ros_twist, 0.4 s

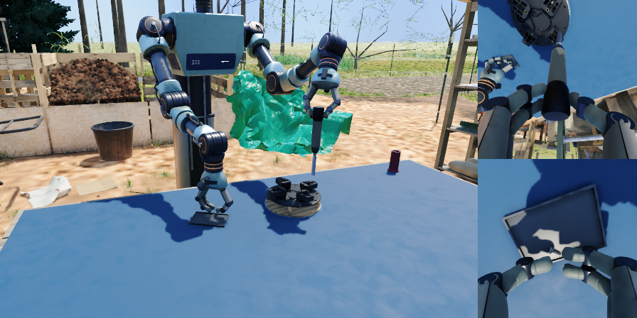R 571 -209 777, 0 0 -100, -82 -57 0, 11, tips 0 -14 129, 12 13 131, -12 14 131. L 682 111 1094, 29 -42 -86, 82 58 -1, 26, tips 0 22 145, 12 -21 146, -12 -21 146. Base. Camera 1463 -621 1289, -83 47 -32, 49 87 0

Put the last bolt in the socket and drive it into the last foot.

right_twist: {linear: {x: 0.001, y: 0.002, z: -0.036}, angular: {x: 0.00, y: 0.00, z: 0.00}}
right_gripper: {position: 0.011}
right_thumb: {thumb_x: 0.000, thumb_y: 0.000, thumb_z: 0.000}
right_index: {index_x: 0.000, index_y: 0.000, index_z: 0.000}
right_middle: {middle_x: 0.000, middle_y: 0.000, middle_z: 0.000}
left_twist: {linear: {x: 0.000, y: 0.000, z: 0.000}, angular: {x: 0.00, y: 0.00, z: 0.00}}
left_gripper: {position: 0.011}
left_thumb: {thumb_x: 0.000, thumb_y: 0.000, thumb_z: 0.000}
left_index: {index_x: 0.000, index_y: 0.000, index_z: 0.000}
left_middle: {middle_x: 0.000, middle_y: 0.000, middle_z: 0.000}
cmd_vel: {linear: {x: 0.000, y: 0.000}, angular: {z: 0.000}}
